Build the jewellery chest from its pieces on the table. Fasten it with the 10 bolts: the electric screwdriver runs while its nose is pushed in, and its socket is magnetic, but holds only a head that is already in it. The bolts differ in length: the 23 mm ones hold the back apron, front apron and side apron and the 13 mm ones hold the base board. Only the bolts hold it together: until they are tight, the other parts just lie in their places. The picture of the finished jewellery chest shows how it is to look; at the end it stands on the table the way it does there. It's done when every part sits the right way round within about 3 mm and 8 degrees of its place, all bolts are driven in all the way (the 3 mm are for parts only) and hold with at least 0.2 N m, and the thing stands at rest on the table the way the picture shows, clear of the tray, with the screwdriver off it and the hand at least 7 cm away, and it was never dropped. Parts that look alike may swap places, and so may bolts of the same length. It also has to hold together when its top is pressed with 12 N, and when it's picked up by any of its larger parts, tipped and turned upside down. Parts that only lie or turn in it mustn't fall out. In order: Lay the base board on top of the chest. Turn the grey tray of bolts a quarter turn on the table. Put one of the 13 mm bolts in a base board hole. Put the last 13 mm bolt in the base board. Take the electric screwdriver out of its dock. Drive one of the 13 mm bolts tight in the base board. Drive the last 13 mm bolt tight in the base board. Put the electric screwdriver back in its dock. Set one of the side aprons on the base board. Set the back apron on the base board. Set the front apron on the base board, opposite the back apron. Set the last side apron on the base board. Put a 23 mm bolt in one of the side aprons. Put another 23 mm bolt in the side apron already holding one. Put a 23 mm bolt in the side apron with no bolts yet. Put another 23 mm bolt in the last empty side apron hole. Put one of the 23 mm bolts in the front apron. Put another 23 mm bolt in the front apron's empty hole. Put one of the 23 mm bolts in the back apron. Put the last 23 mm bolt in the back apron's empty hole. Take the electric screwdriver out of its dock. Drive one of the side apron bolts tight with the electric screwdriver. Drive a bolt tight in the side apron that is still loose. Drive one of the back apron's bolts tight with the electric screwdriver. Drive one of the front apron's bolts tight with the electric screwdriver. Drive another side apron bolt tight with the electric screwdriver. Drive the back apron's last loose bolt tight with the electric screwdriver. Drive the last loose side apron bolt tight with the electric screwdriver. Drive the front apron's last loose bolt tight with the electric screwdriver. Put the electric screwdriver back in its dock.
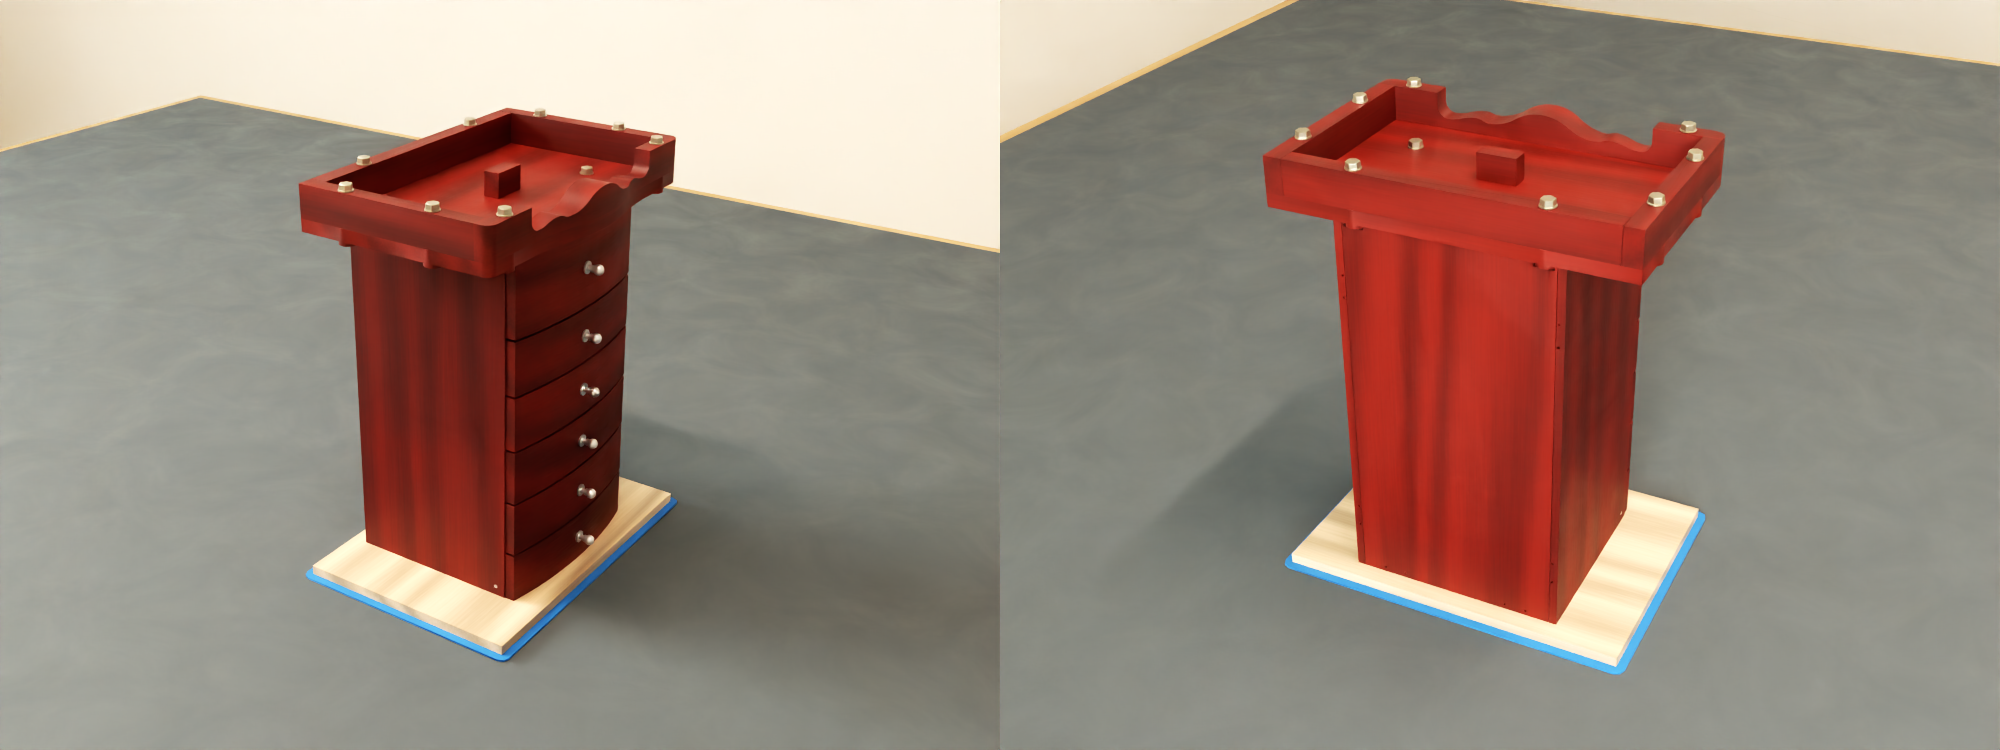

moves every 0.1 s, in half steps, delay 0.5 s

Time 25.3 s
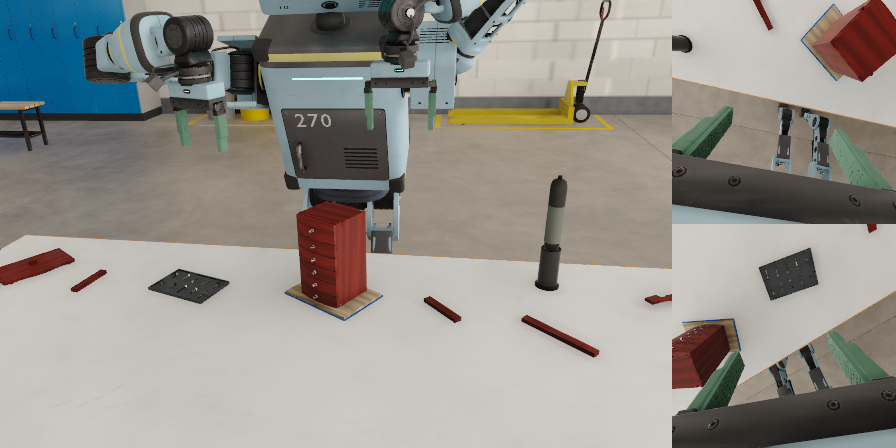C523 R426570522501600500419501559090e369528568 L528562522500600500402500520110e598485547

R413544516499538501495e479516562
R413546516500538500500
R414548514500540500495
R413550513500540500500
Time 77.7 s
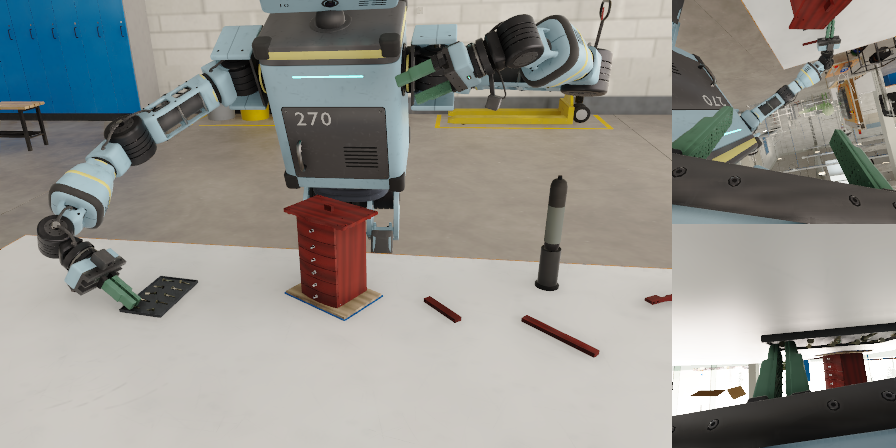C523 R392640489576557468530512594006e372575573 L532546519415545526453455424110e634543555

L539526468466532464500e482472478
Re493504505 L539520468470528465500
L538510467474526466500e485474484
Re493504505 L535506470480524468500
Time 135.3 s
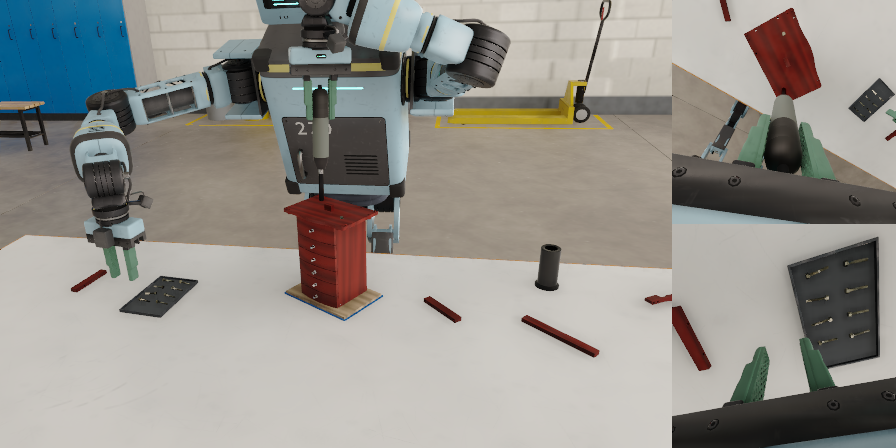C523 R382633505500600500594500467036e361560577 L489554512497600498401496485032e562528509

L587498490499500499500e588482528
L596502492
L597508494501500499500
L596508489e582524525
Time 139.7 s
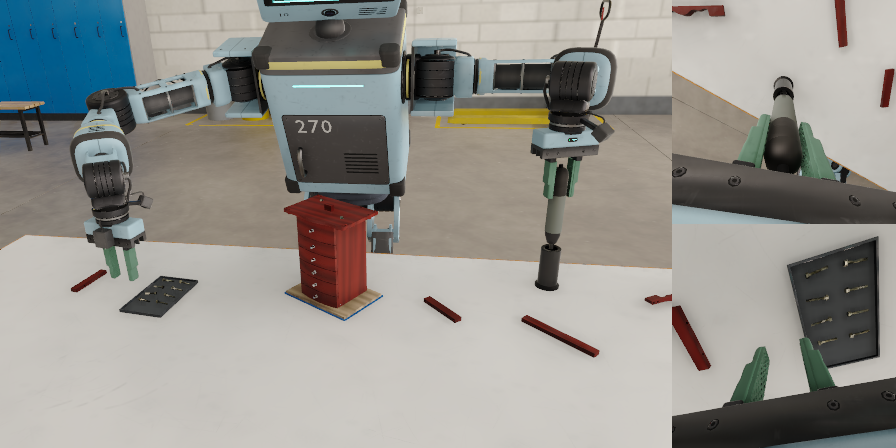C523 R382633505500600500594500467036e362559577 L603594499499600500401499485032e639546567

hold
hold
hold
hold
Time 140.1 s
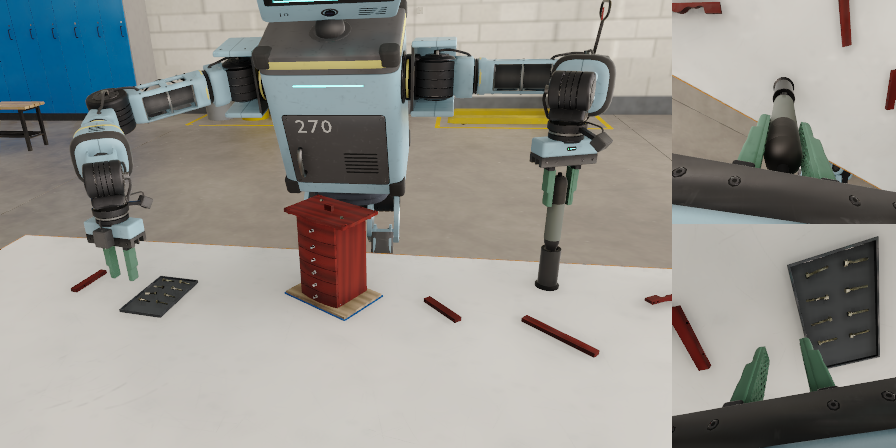C523 R382633505500600500594500467036e362559577 L603598499499600500401499485032e639547568

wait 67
R499500501
R488500505
R472502507
R451500512
R434496516
R419494518
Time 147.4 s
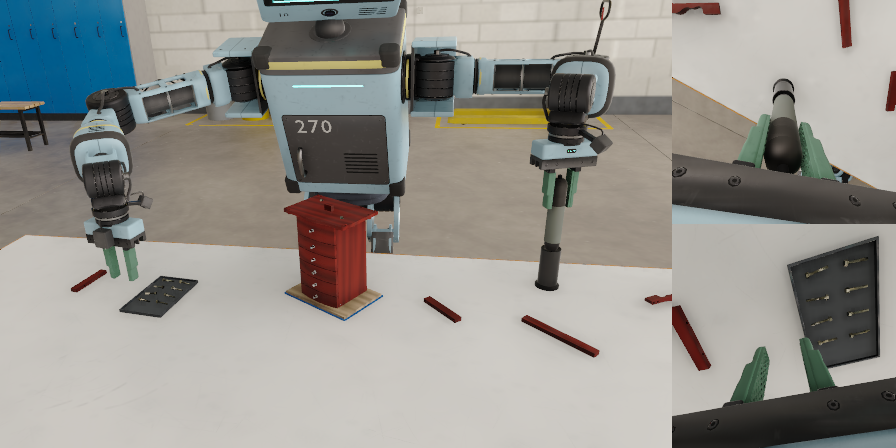C523 R382633505500600500594500467036e362559577 L603599499499600499401499485032e639547568

R413496522500502500500
R419504521
R433514518
R458524511
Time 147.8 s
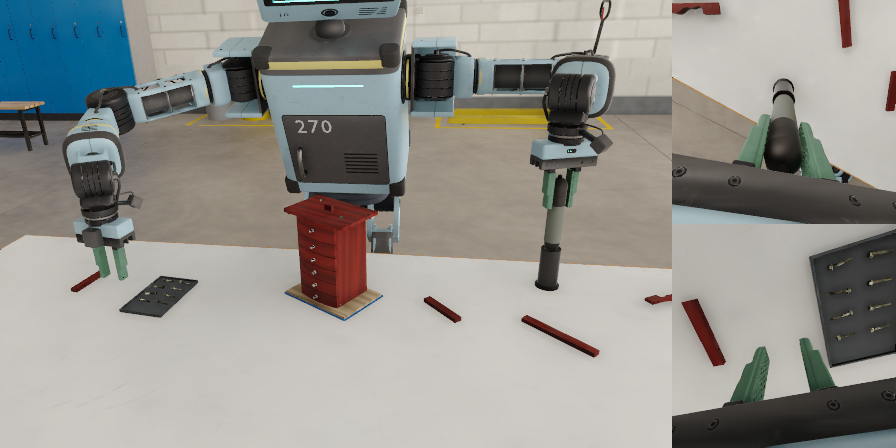C523 R374633507500600500594500467036e360559580 L603599499499600499401499485032e639547568

R479530508
R493528505
R499526504
R501522501
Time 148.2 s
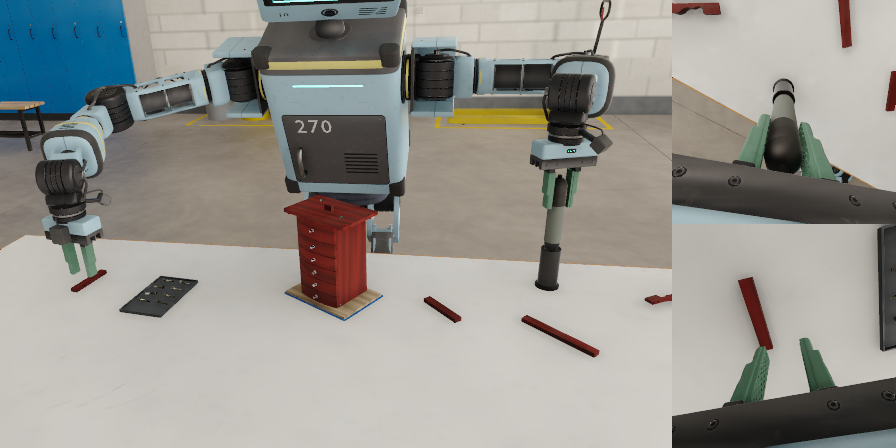C523 R356633511500600500594500466036e358558586 L603599499499600499401499485032e639547568

R501520501
R501512501
hold
hold
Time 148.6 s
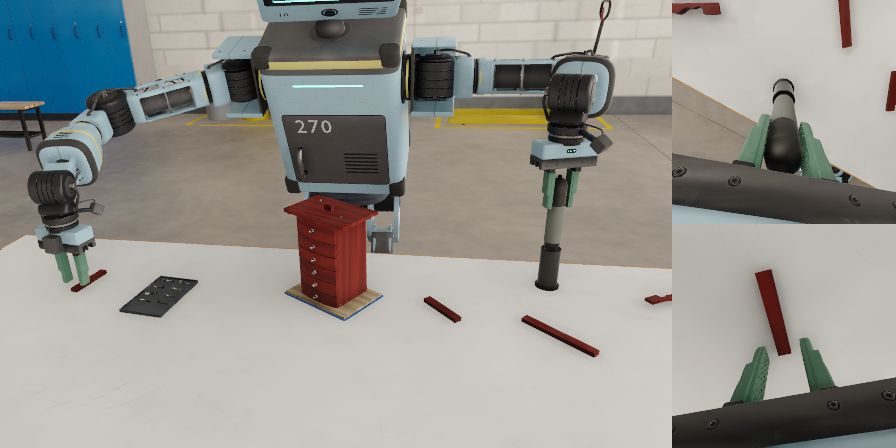C523 R352639513500600500594500466036e358560586 L603599499499600499401499485032e639547568

R500500500500500500464
hold
hold
hold
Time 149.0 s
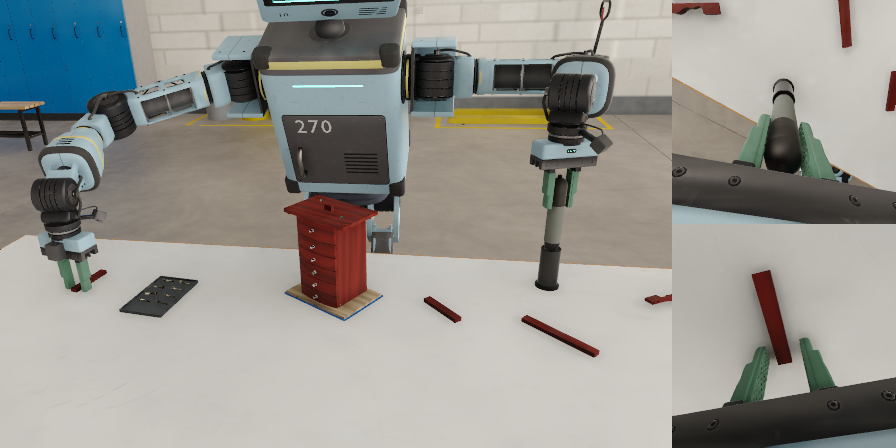C523 R352643513500600500594500466036e358562586 L603599499499600499401499485032e639547568

hold
hold
hold
hold
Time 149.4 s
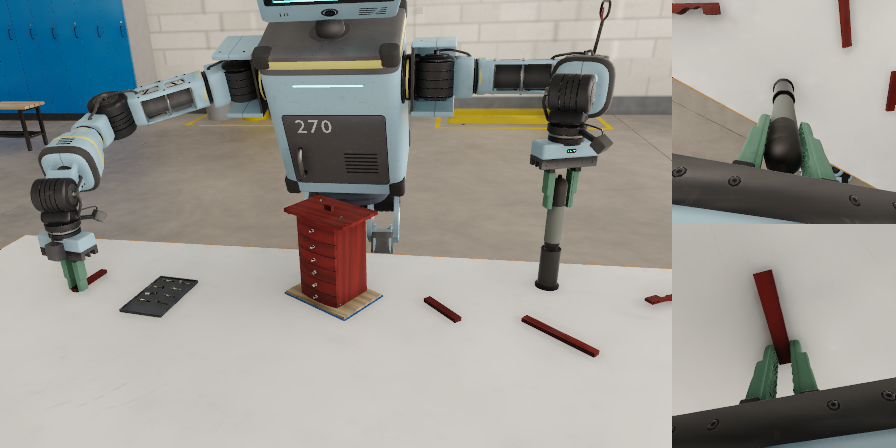C523 R352643513500600500594500466016e358562585 L603599499499600499401499485032e639547568

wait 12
L500500503503500500524
hold
hold
hold
R500498500 L499498499
R499486501 L499484499
R500472503 L500466500
R507460501500500497500 L501446501
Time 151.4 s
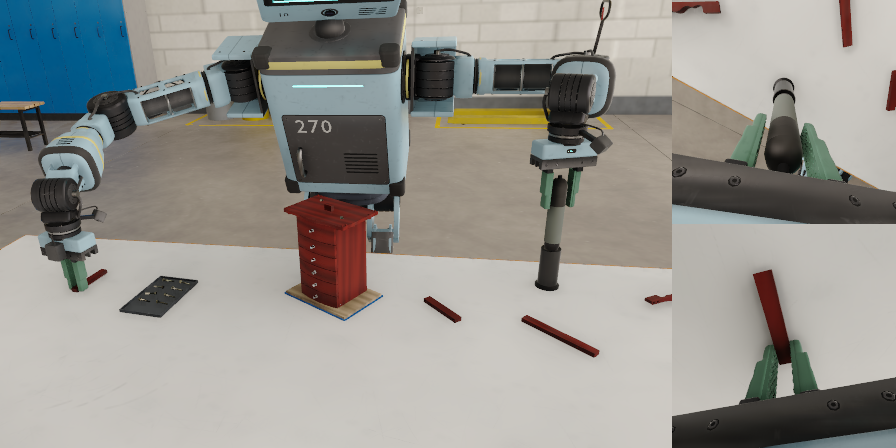C523 R352643513500600500594500466016e358562585 L603599500499600500401499485047e639547568

R520452499498500493500e492476509 L504432501
R541446496498498490500 L503432500
R559440494496496486500 L496440499
R573436491496496483500 L473452500502502504500
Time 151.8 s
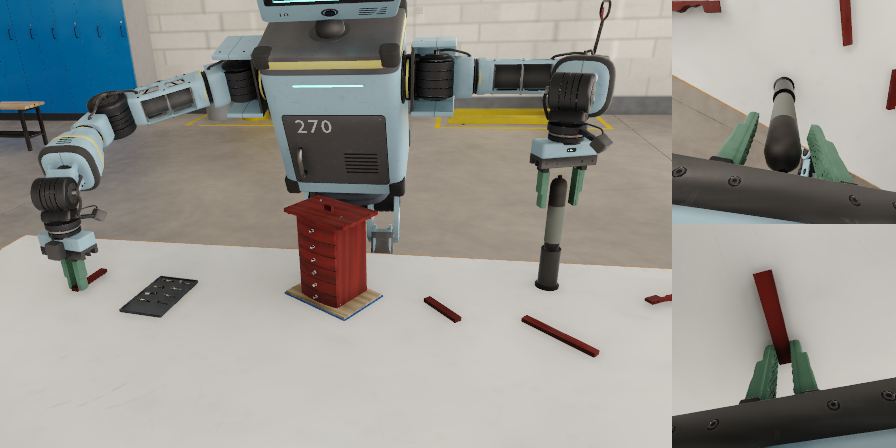C523 R352642513500600500594500466016e358562586 L603597500499600500401499485056e639547568

R583436489498496482500 L448462501503504508503
R586438491498496482500 L425466502502506513500
R585438493496498480500 L408466506502508515496e484484464
R585438493496498480500 L403468506504508517500
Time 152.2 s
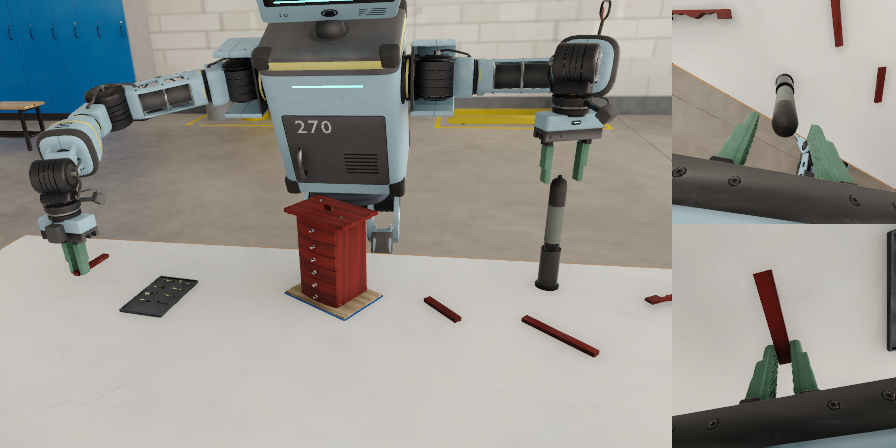C523 R357631513504600499594496467016e356557588 L604584500499600500401499485056e638546567

R586438488495496482500 L401470505502508518494
R586444486498496482500 L400474504502508518504e477488457
R584438481496496480500e507492477 L398474505502508518500
R584442481495496482500 L397476504502508518500e469484453
